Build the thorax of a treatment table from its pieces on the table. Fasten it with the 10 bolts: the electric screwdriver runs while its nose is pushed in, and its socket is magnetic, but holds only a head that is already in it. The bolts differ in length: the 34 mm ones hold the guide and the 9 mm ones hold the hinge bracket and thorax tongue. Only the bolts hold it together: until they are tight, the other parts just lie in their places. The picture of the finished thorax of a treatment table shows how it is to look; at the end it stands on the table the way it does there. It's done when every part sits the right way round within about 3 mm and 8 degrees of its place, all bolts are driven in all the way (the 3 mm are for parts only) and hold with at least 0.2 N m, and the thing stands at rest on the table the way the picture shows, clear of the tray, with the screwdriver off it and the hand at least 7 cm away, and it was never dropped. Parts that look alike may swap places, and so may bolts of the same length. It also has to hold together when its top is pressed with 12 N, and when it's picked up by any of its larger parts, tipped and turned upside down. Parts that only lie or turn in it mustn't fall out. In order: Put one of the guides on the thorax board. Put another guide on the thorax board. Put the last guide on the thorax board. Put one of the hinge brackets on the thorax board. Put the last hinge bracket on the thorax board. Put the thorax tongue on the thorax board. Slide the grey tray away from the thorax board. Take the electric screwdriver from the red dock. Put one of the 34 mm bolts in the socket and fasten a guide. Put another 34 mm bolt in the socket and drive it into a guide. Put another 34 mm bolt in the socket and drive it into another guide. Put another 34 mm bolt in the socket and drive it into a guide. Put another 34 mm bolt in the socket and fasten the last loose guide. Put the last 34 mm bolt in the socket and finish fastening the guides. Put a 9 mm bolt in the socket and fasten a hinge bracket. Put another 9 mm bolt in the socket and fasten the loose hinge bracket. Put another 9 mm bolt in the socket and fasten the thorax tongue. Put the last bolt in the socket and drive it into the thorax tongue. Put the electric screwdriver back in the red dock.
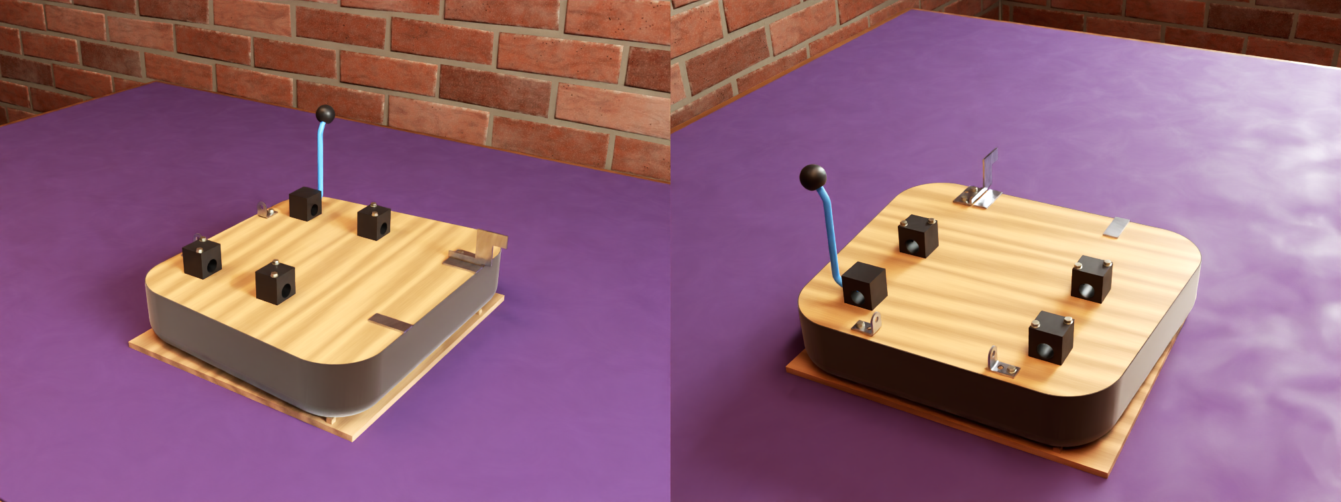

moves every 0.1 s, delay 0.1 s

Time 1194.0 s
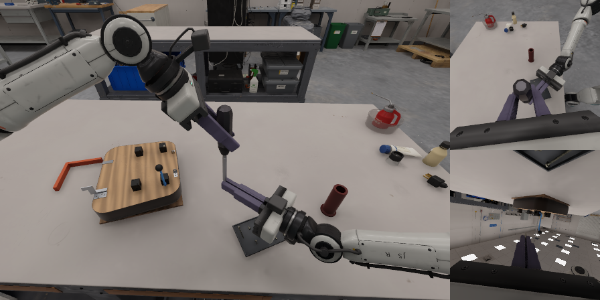C541 R500608337420501560440500420002e614570270 L506574339559580515526499403031e404544294

L499502502501483500500
L498501502500482500500
L499501502500482500500
L499502502500482500500
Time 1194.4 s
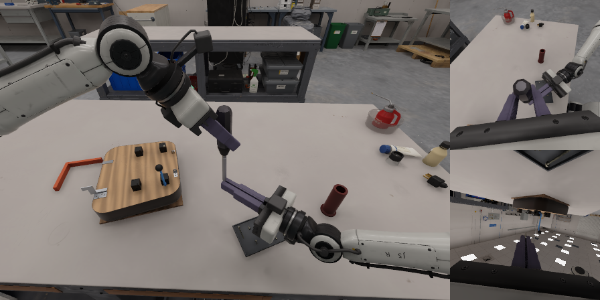C541 R500607337420501560440500420002e614570270 L505574340553580530551499414031e402543293

L499502502500482500500
L499501502500482500500e505492503
L499500502500482500500
L498500502500482500500
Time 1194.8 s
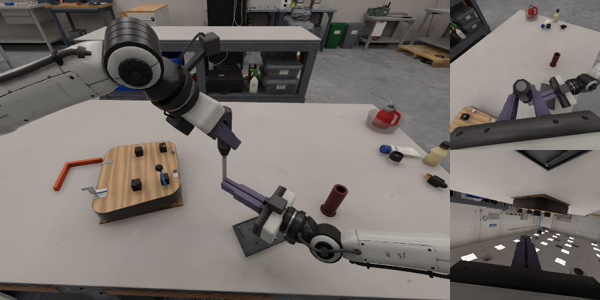C541 R500607337420501560440500420003e614570271 L504574341542580544572500431031e405540295

L498501502500482500500
L498500501500482499500
L498500501500482500500
L499500501500482500500
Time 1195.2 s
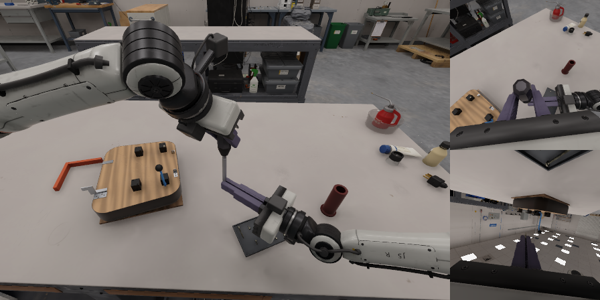C541 R500607337420501560440500420003e614570270 L503574341528579554589500454031e411537297

L499500501500482499500
L498500500500482499500e517493505
L497500500500483499500
L497500500500483499500
